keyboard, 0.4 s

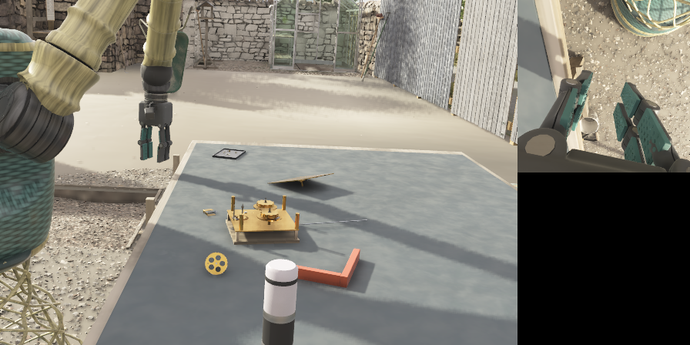R -276 379 1572, -2 100 -2, -94 -1 35, 40. Camera 428, 1 26 97, 100 -5 0

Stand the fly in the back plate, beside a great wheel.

> d36 r11 s50 k5 e7 j9 z2
